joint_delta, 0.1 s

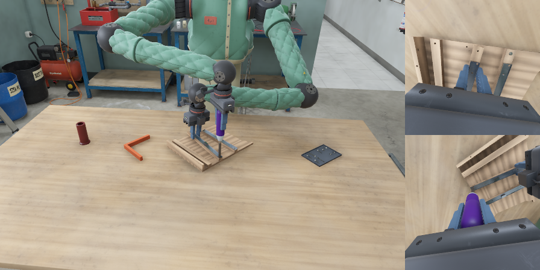R joints 85 22 -95 94 -97 84 -47, 777 49 179, 1 -2 -100, -86 -50 0, 34. L joints 51 23 -73 106 57 -95 117, 641 -69 37, -1 -7 -100, -66 75 -5, 18. Torso joints 715. Base. Camera 1798 81 760, -85 -9 -53, -10 99 0

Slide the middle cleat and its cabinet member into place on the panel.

R500500499500499500500466 L499494504493497498516482 B500500500
